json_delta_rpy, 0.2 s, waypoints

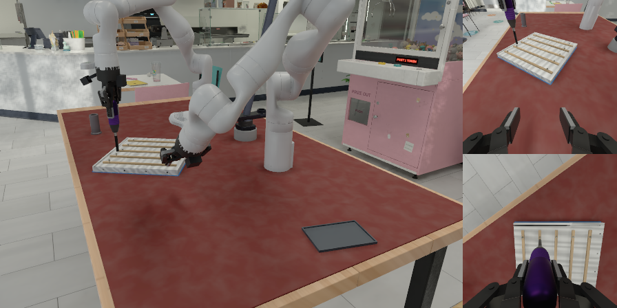R 547 31 196, 0 0 -100, -56 -83 0, 35. L 434 380 119, 0 -77 -64, -100 0 0, 60. Camera 730 1251 489, -44 -82 -36, -88 47 0

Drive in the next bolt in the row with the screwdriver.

{"right": {"position": {"x": 2.2, "y": -1.4, "z": 0.6}, "rotation": {"roll": 0.3, "pitch": -0.8, "yaw": 0.1}, "grip": 0.00}, "left": {"position": {"x": -0.1, "y": 0.0, "z": 0.0}, "rotation": {"roll": 0.5, "pitch": 0.2, "yaw": 0.1}}}
